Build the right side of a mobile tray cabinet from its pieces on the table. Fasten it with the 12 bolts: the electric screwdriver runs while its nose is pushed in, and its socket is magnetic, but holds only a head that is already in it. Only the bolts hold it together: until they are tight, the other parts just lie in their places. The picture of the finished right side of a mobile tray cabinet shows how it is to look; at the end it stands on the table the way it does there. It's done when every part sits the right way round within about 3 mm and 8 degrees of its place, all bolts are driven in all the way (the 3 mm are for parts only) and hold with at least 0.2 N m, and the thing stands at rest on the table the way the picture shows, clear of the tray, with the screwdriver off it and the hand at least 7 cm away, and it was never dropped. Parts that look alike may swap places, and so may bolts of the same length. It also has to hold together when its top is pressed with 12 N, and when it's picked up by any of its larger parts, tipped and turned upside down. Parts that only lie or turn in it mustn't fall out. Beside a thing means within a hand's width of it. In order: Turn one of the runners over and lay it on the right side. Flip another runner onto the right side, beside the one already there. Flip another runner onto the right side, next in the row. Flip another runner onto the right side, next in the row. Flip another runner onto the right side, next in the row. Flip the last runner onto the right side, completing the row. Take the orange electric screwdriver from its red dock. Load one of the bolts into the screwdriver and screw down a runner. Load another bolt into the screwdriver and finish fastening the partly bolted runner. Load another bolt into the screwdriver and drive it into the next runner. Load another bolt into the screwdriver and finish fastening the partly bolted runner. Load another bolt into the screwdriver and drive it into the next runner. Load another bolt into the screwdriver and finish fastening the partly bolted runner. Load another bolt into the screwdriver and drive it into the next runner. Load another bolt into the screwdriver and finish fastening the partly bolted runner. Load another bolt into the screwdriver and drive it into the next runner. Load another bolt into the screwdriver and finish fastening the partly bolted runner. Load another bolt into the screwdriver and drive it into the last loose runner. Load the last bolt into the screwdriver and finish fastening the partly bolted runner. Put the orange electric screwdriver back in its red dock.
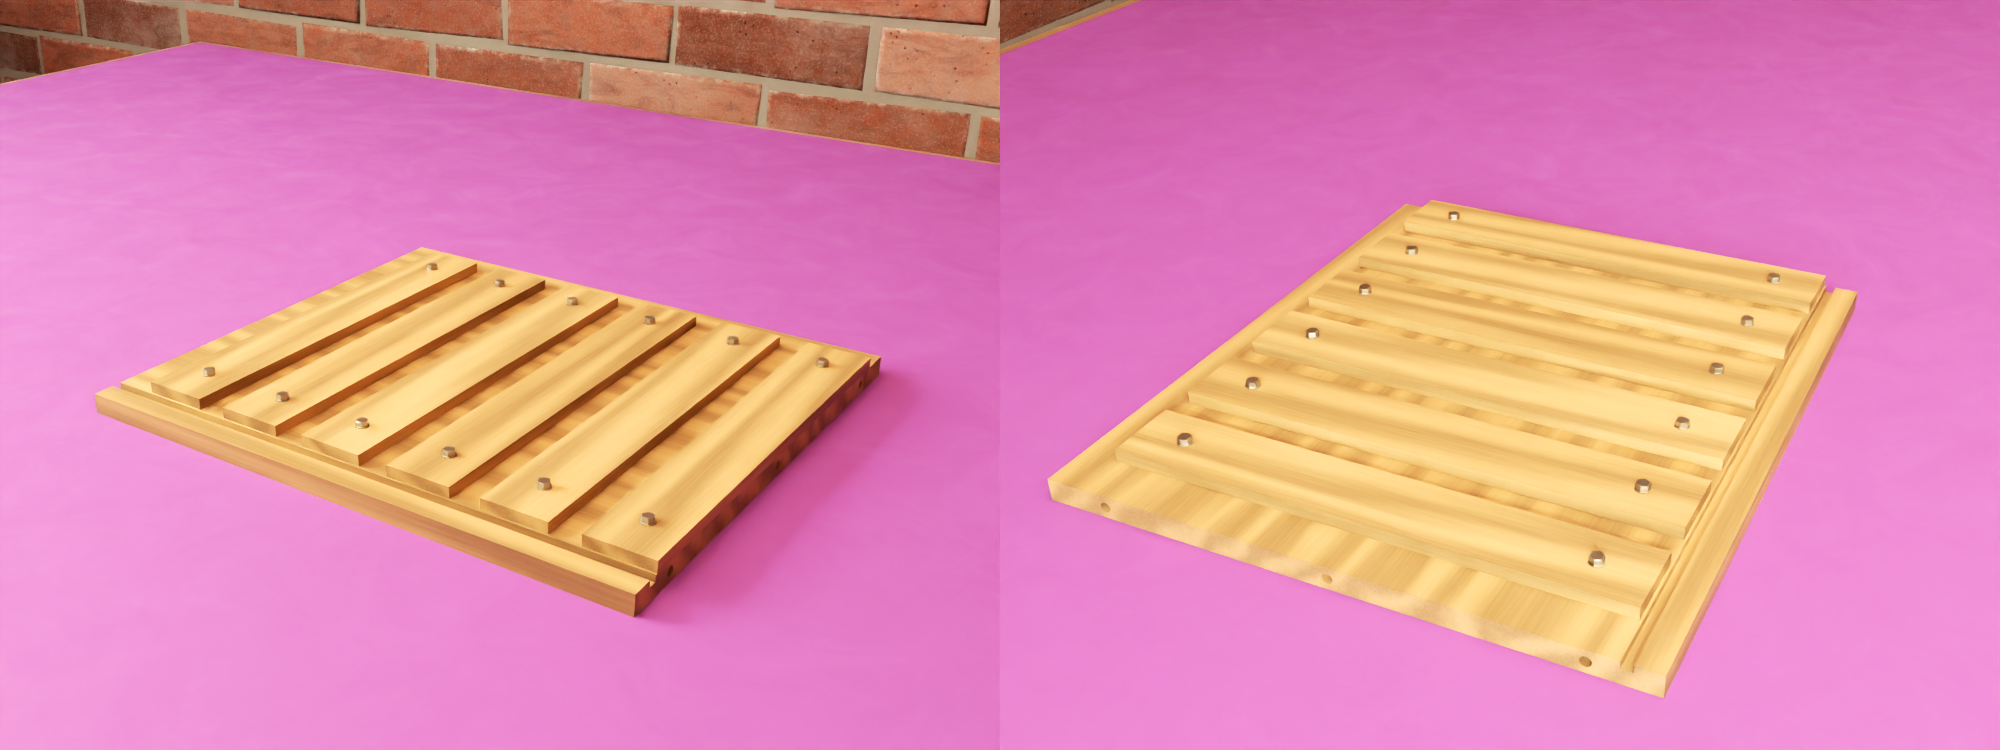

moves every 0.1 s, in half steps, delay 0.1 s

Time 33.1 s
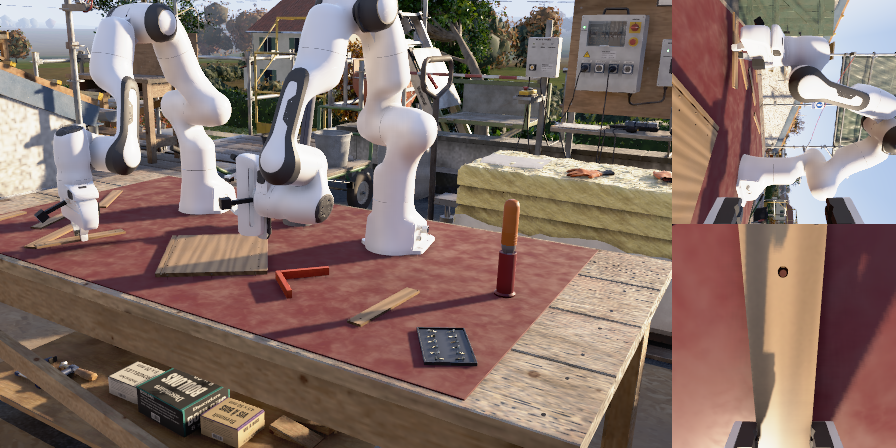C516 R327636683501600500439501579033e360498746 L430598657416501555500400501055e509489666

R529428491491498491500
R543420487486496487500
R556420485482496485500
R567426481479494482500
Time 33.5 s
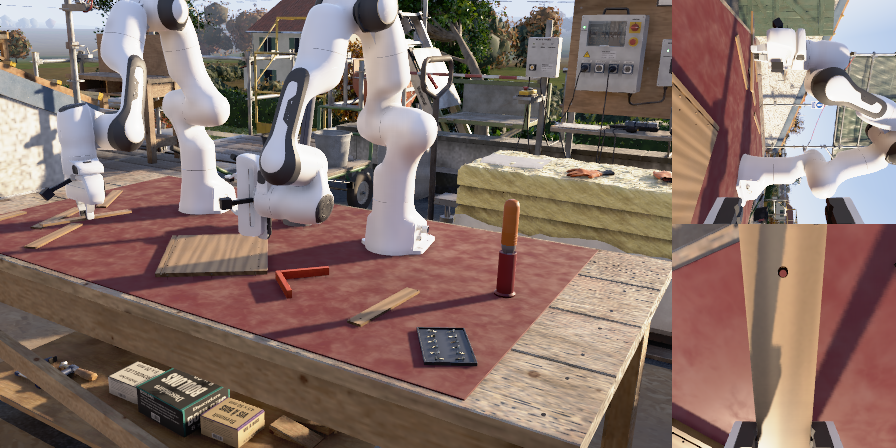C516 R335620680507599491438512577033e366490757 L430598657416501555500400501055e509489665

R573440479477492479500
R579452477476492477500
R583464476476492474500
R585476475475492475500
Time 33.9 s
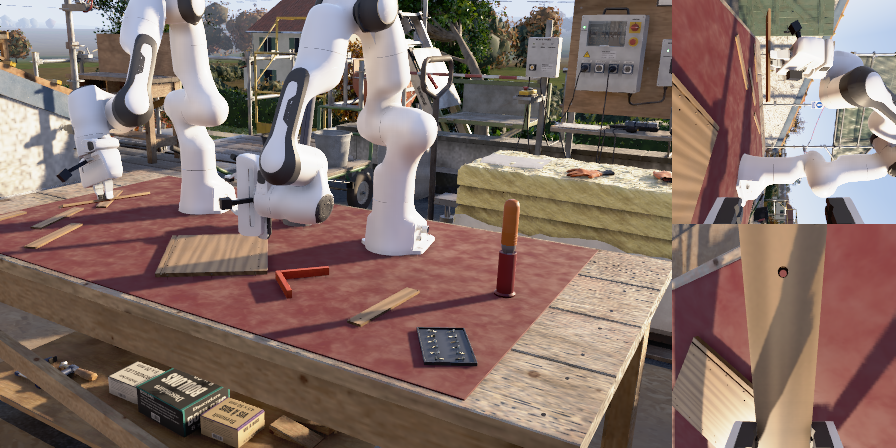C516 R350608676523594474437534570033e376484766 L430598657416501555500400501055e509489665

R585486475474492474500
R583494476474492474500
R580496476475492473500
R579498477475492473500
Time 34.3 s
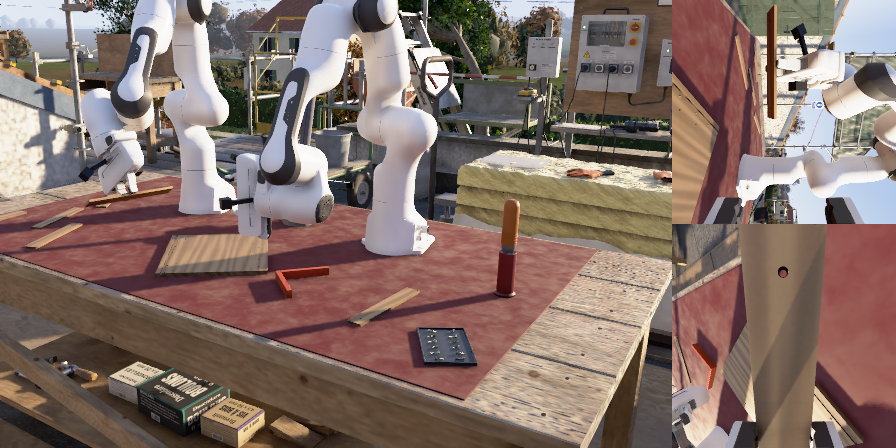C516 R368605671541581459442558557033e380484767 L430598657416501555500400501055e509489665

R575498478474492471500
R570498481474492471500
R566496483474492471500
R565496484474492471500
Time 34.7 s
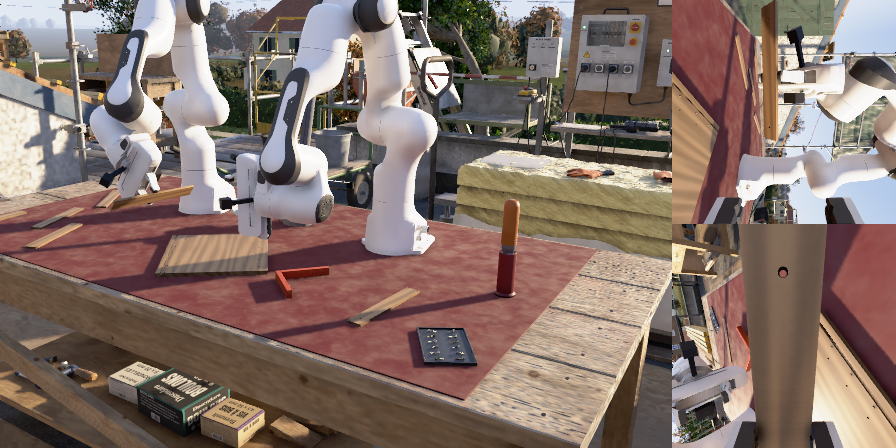C516 R384604666559562448453578541033e379485764 L430598657416501555500400501055e509489665

R556496485478494473500
R543496487483494478500
R534494490487494482500
R530496492488496484500
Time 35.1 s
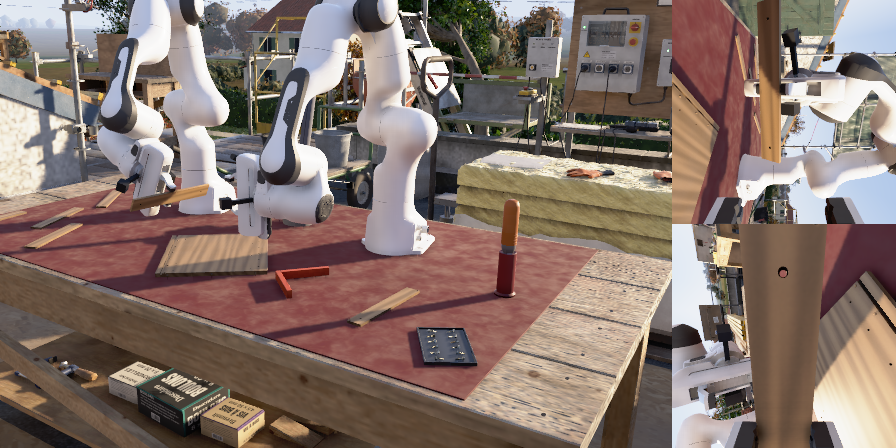C516 R395603663570543443467590526033e375487760 L430598657416501555500400501055e509489665

R535494492487496480500
R544488489481494474500
R549484489480492472500
R544484489480492472500
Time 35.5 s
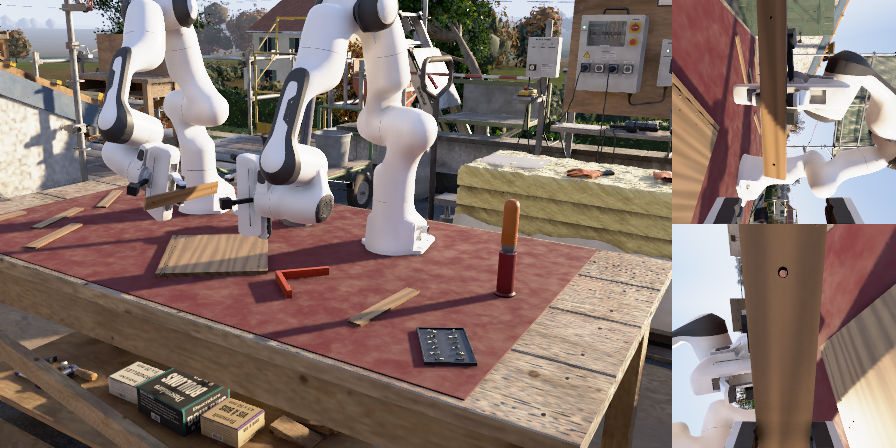C516 R403601661578524442481597514033e372489756 L430598657416501555500400501055e509489665

R536484491484494475500
R530488492487494480500
R522492494489496485500
R514496497494498490500
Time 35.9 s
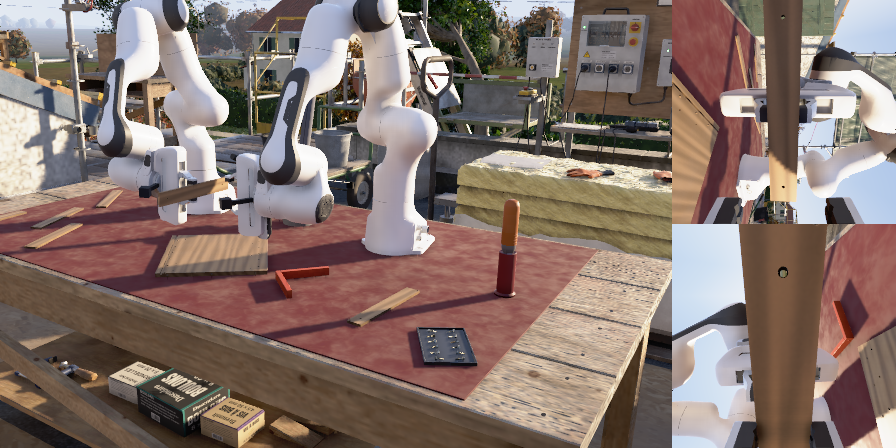C516 R411598659583504444496600502033e366493750 L430598657416501555500400501055e509489665

R508496498497498495500
hold
hold
hold
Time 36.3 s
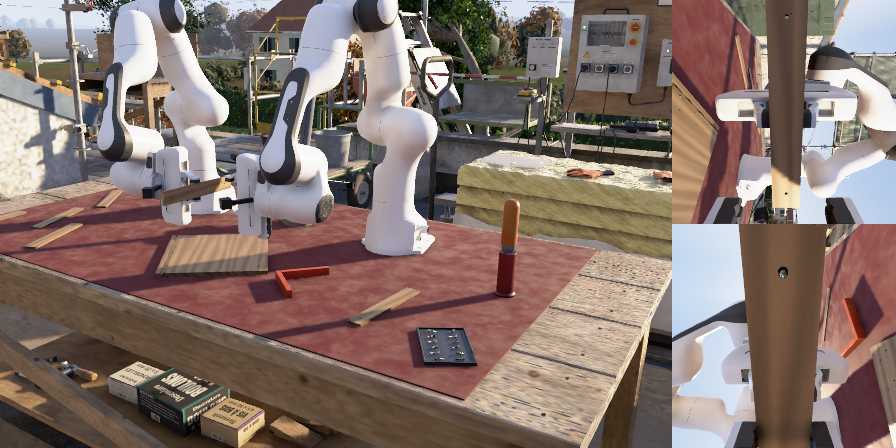C516 R412598659584500445500600500033e365495748 L430598657416501555500400501055e509489665

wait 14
L499500503500500500495
L496500505
L487500510
L477498515
L469498522
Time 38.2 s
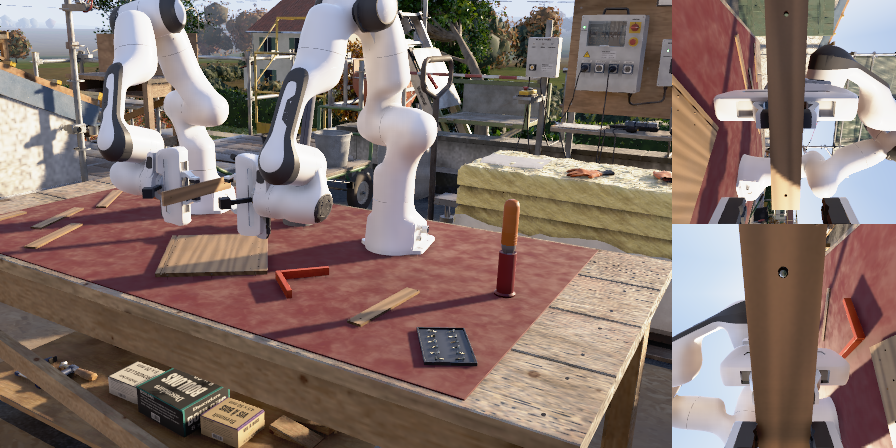C516 R412598659584500445500600500033e365495748 L429598658417501555500400501050e508489666

L464498525500502500500
L464498525
L469498522
L474500519
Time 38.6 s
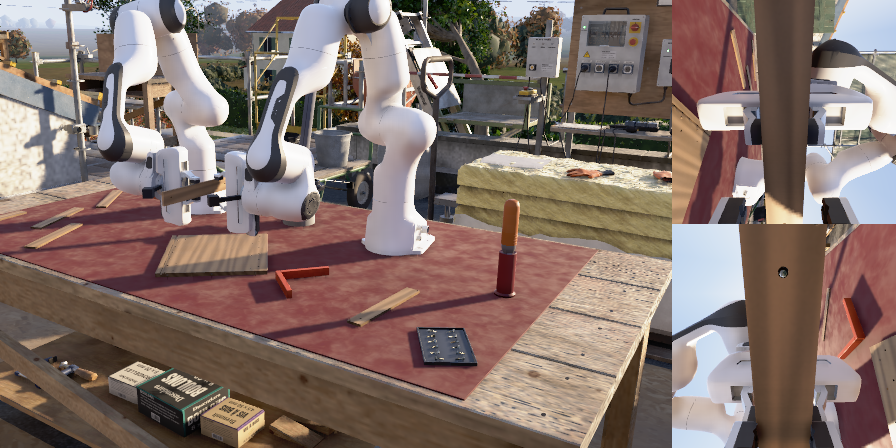C516 R412598659584500445500600500033e365495748 L422598662417501556500400501050e506490667

L480500513
L487500510
L491500505
L495500503
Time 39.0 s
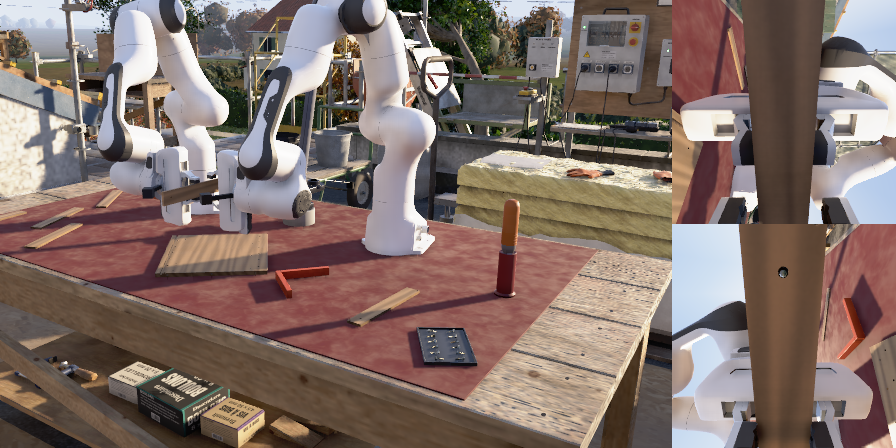C516 R412598659584500445500600500033e365495748 L417598666417501556500400501050e504490669

hold
hold
L500500500500500500460
L500500500500500500460
L500500500500500500460
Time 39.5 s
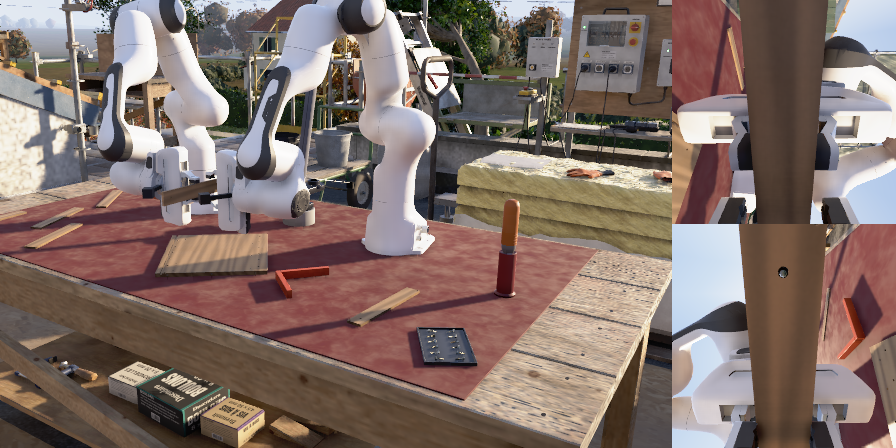C516 R412598659584500445500600500033e365495748 L417598666417501556500400501050e504490669

L500500500500500500460
L500500500500500500490
L500500500500500500490
L500500500500500500490
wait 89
R500500500500500500517
hold
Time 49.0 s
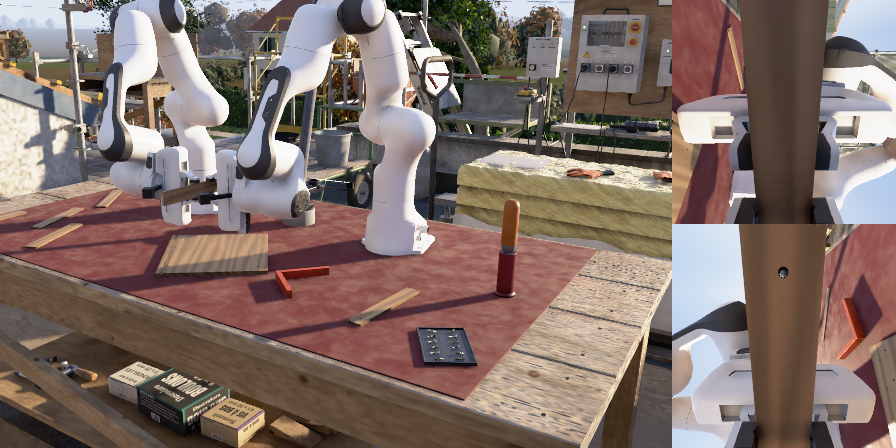C516 R412598659584500445500600500033e365495748 L417598666417501556500400501033e504490669

hold
hold
hold
R497500502 L503500498
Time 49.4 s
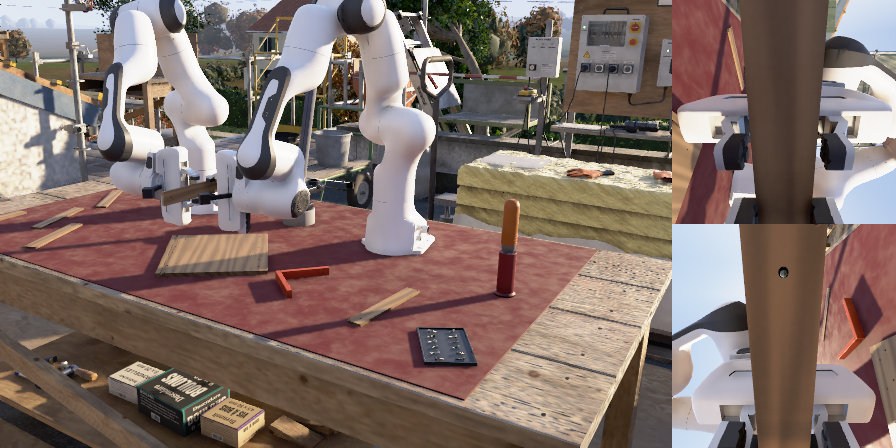C516 R412598659584500445500600500050e365495748 L417598666417501556500400501033e504490669

R494500506 L507500496
R487500510 L511500491
R480500513 L516500488
R469500518 L521504484496504493500
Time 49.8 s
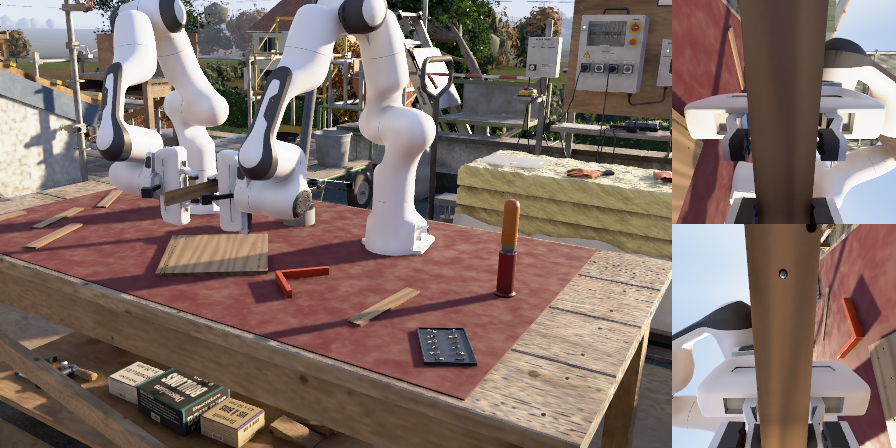C516 R411598660584500445500600500050e365495749 L418598665417501556500400501033e504490668

R461502524502500503505 L525512479490510487500
R451506532505498509500 L526518476485514481500
R444508536507496512500 L523522476478518478500
R438512541512494516500 L519528476472524470500
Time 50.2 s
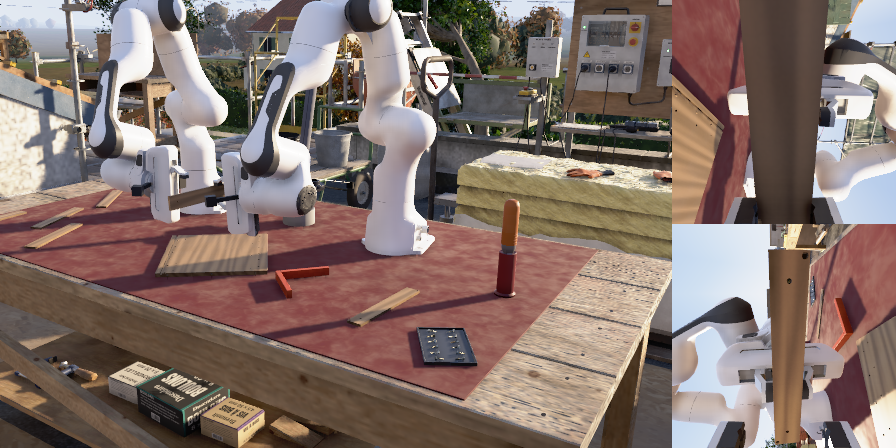C516 R403598665584504445497600502055e364492753 L423600661421511560492401507033e507489668

R434514542514492522500 L516536475465528462500
R430516544515492526500 L515540473458530462500
R429518545517490530500 L514540472453532462500
R424518545518490531500 L514538472450532464500
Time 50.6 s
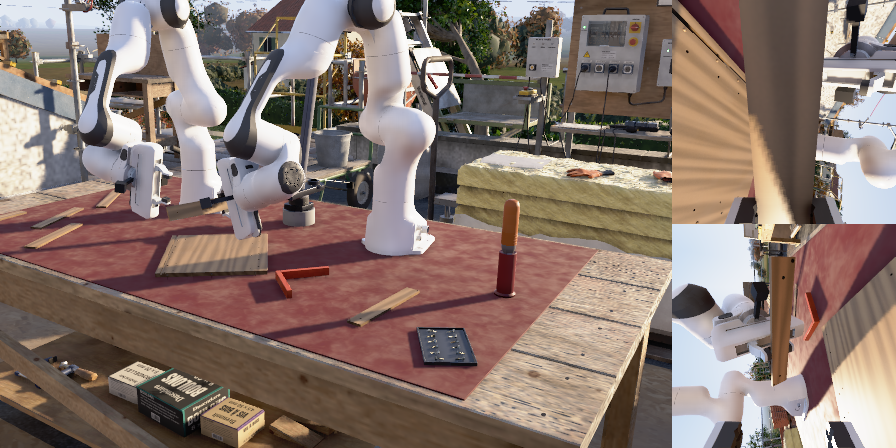C516 R389601674584521450482598511055e367489759 L427607656440544567472410534033e508488670

R426518544518490531500 L512538473449532467500
R425520547518490531500 L512538473448532469500
R426520548516490532500 L514540472446532473500
R424520549517492534500 L513540470443532477500
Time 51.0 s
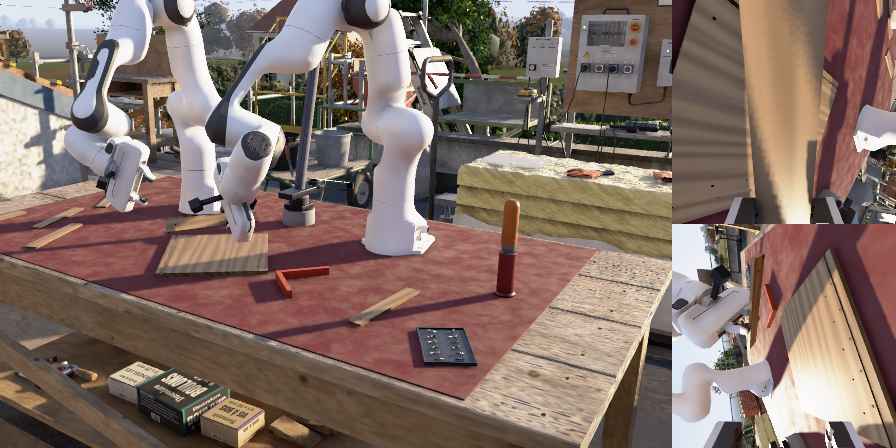C516 R373605684580545460460589520055e370486765 L431615649470577556465437569033e507488673

R423520548517492534500 L513542470443532479500
R423518548514490533500 L509540472447530484500
R423518548514490533500 L508538477454526487500
R423518548514490533500 L507536480461522492500
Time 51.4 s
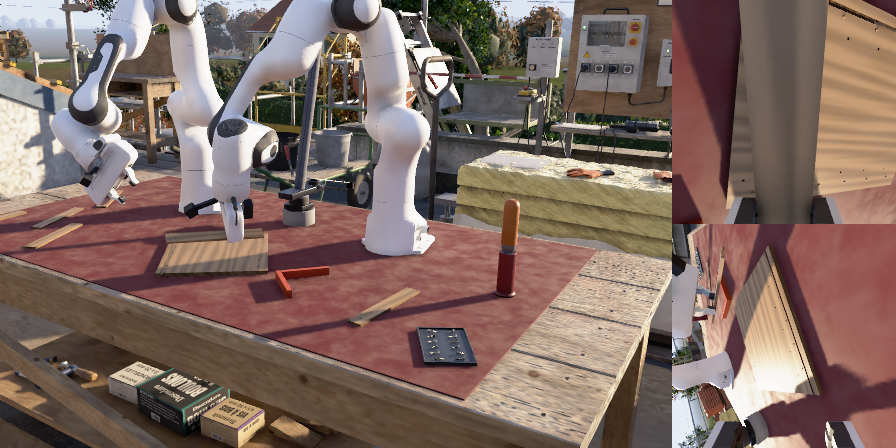C516 R357609694568567470439575526055e371484769 L433624643493597525477474594033e502489676

R423518546515490535500 L506536485469518494500
R423518546513490536500 L504530491477512497500e469514515
R423516546512492534500 L503524496486508499500
R423516548512492534500 L502518499493504499500
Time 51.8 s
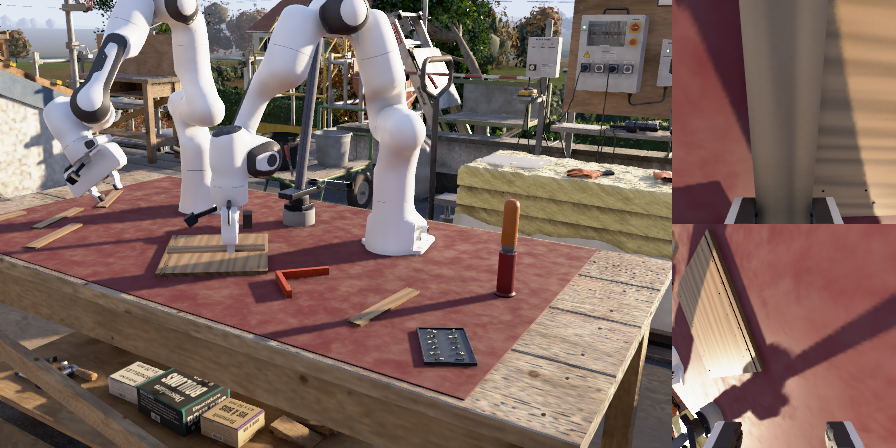C516 R343612703554582481423557528055e372483772 L434630639499600504488496599033e496492678

R423516548511492535500 L503514501
R423518546511490535500 L500506500
R422520544511490535500
R427518541510492534500
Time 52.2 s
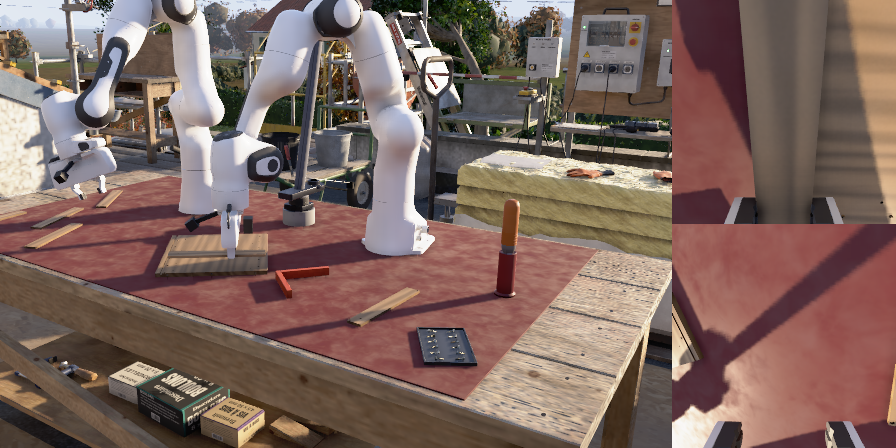C516 R324616714530595491409531526055e371483773 L435633639500600500491500600033e494494678

R433514540509492532500
R443512534507494528500
R454512528506494522500
R467508519503496517500
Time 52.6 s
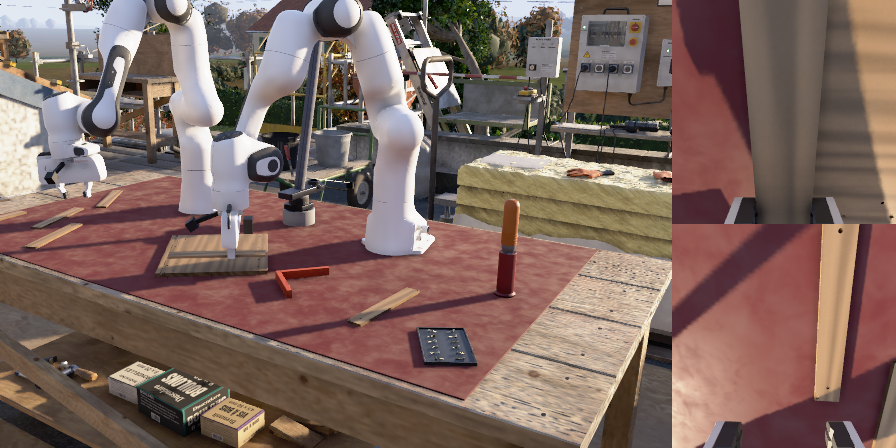C516 R310619723509600498403509522055e368484774 L435633639500600500490500600033e494494678

R479506512501498511500
R490504506
hold
hold
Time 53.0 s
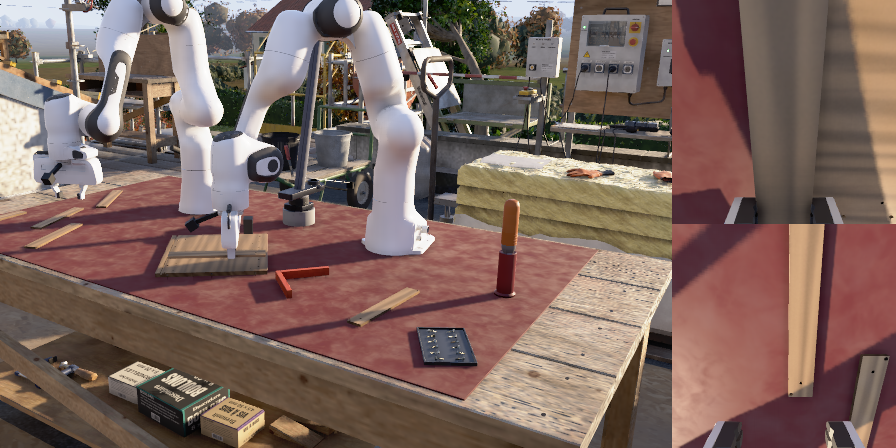C516 R305620726501600500402501520055e366485773 L435633639500600500491500600033e494494678

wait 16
L498502501
L496504500
L493510499
L487516498
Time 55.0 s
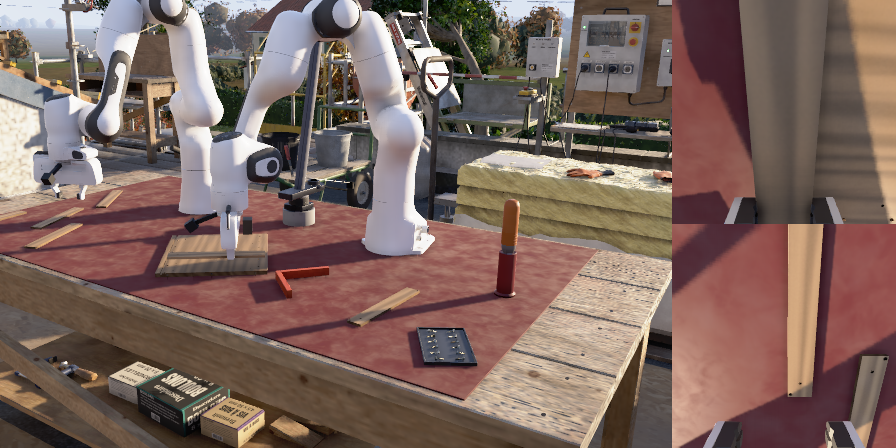C516 R305620726500600500402500520055e366485773 L434634639500600500490500600033e493494678

L486522499501502497500
L487524498
L493524499
L497522499
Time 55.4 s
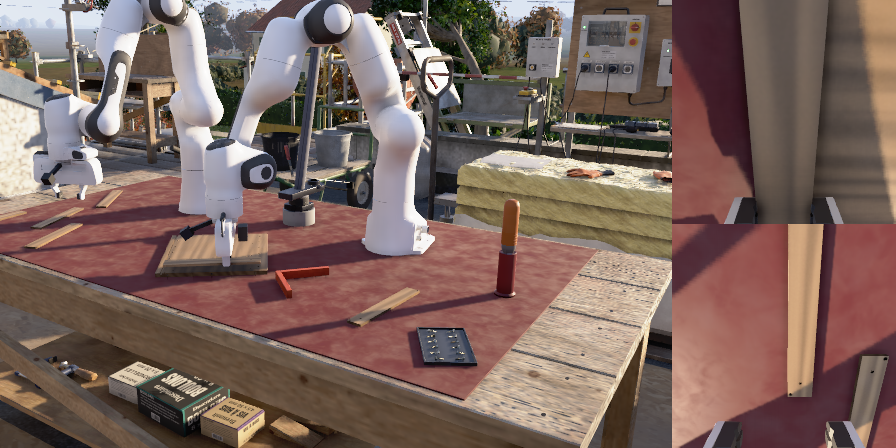C516 R305620726500600500402500520055e366485773 L432639639501600500491500600033e489497677

L498518501
L500512500
L500508500
L500506500500500500500
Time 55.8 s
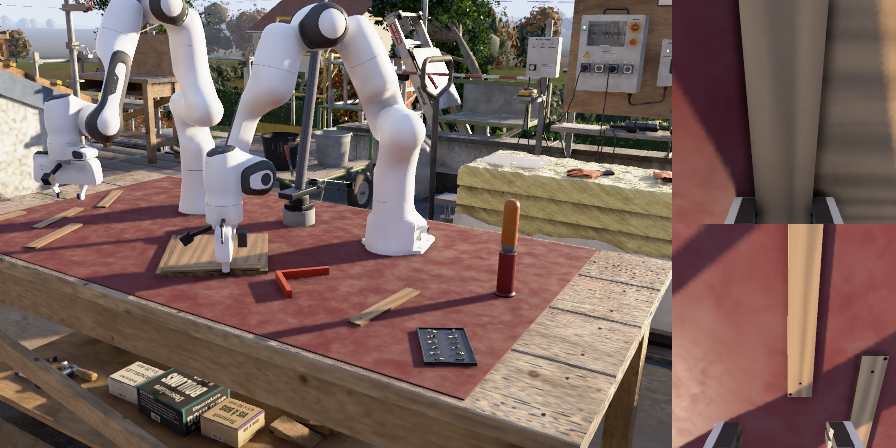C516 R305620726500600500402500520055e366485773 L431642639501600500491500600033e486500676

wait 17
L500502500500500500514
L500502500500500500506
hold
hold
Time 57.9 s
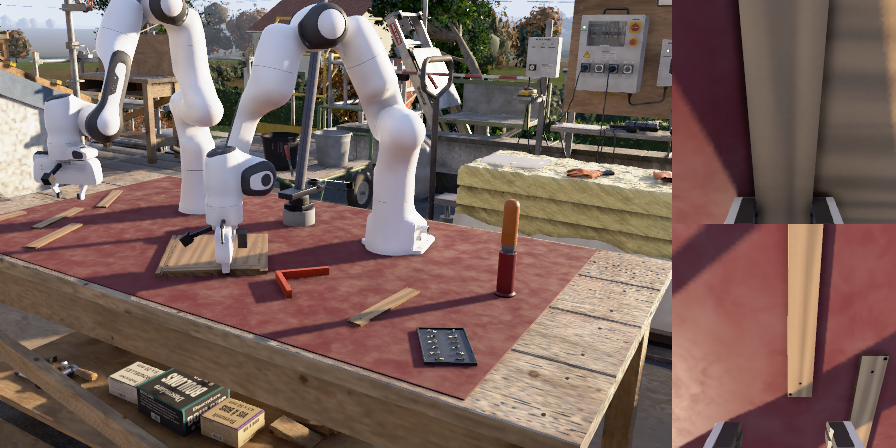C516 R305620726500600500402500520055e366485773 L431643639501600500491500600035e486500676

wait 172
R500500500500500500495
R497504495 L500498500
R492512491 L500494500
R487524480 L500484500
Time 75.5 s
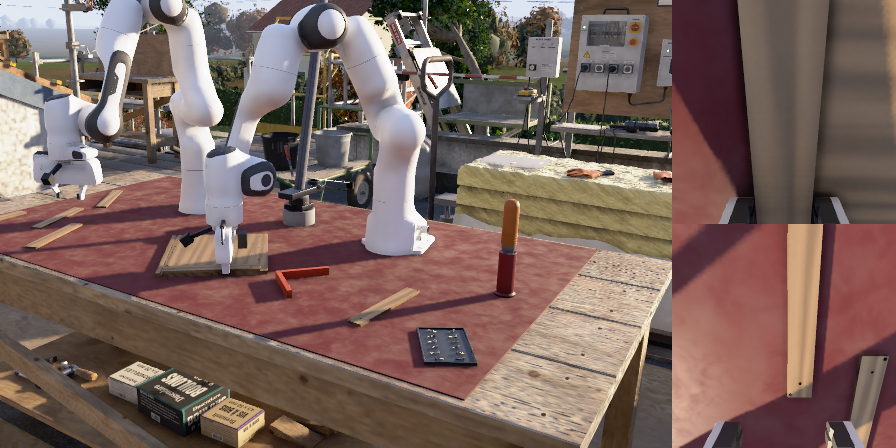C516 R305621725500600500402500520050e365485773 L431643638501600500491500600039e486500676

R480534468 L500476500
R477544458e445530464 L500466500503498501500
R475550455501498502500 L501460502505496502516
R477550460 L500456504513492502500
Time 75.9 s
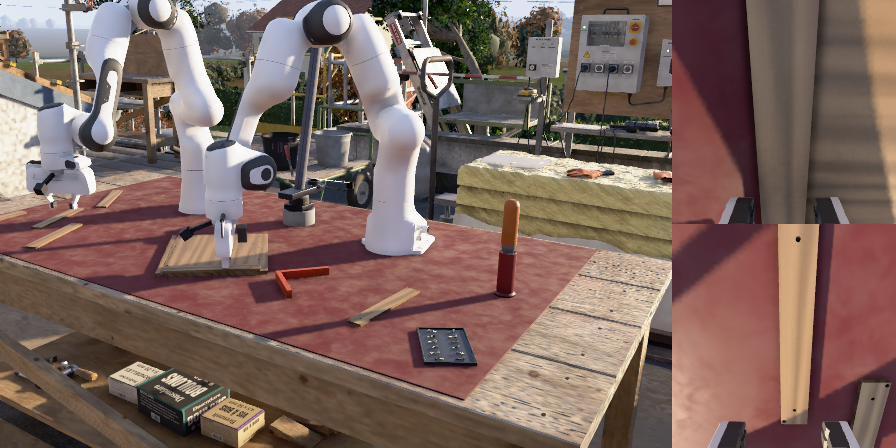C516 R301627719501600500402501520050e357489767 L431638639500600500491500600039e489497677

R482546471 L499456507522488502500
R488540484 L499458510532482505500
R495536491 L501462513542478509500
R498532497498500501500 L501464518549472514500
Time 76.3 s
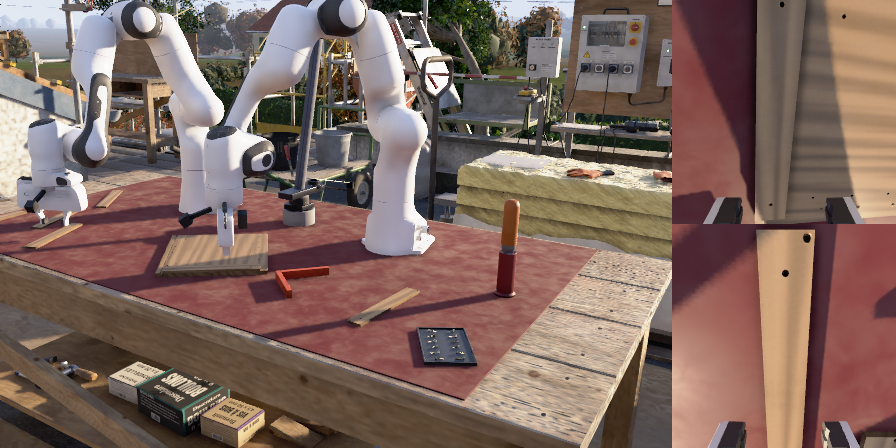C516 R297637713500600501402500519050e348497760 L431629640497599515482485597055e497492675

R500528500 L498466522556468519500
R499522503 L497466523561464523500
R498514501500500500460 L495462524561462527500
R500506500500500500460 L493458525560464533500
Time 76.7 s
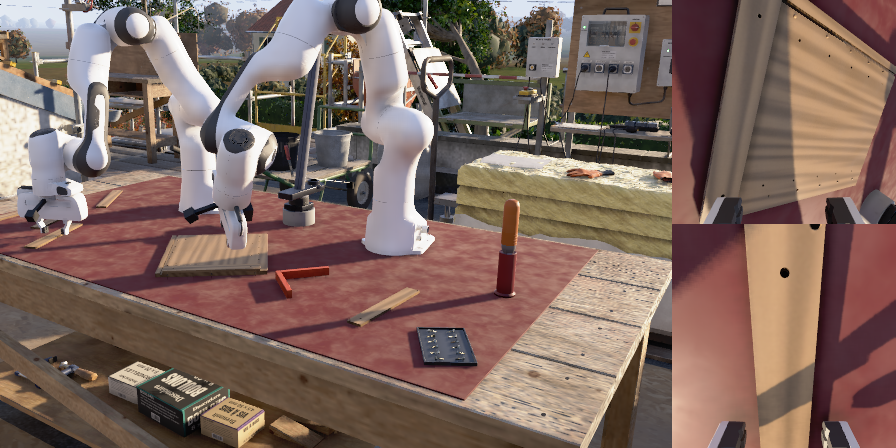C516 R297643713500600501402500519050e344501757 L431622644478585548466447578055e503490670

R500500500500500500460 L495458524556466535500
R500500500500500500460 L495458524553466537500
R500500500500500500490 L496454525548466540500
R500500500500500500490 L498452524543466540500
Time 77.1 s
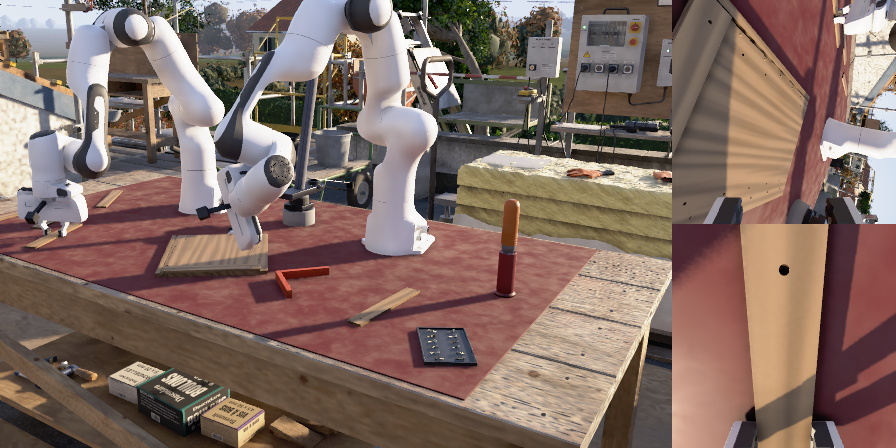C516 R297644713500600501402500519033e344501756 L430613650446551566468414541055e507490666

R500500500500500500490 L499450523538470538500
L500454521533474534500
L499462519526478529500
L501472513517484522500
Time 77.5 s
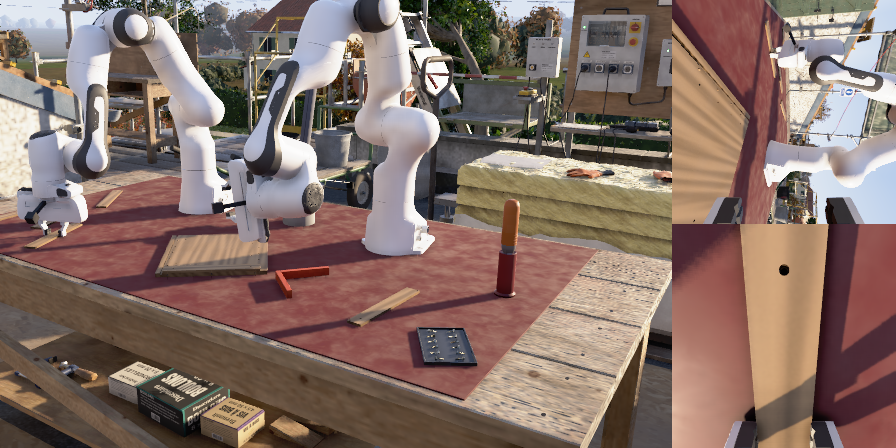C516 R297644713500600501402500519033e344501756 L430603655422516561488401510055e510489664

L500480509511490515500
L500488504507496508500
hold
hold
